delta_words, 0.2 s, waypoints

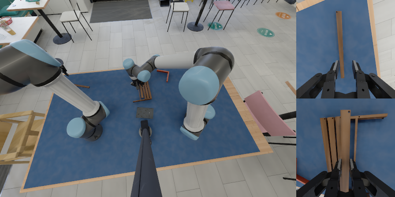R -72 758 490, 20 98 2, -96 20 -16, 18. L -750 720 567, 7 100 5, 20 -6 98, 34. Camera 843, 0 90 43, 100 0 0

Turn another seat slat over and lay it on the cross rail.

R down 17 near 2 tipaway 1 tipright 1 close 10 L left 21 down 3 near 6 tipnear 2 tipleft 4
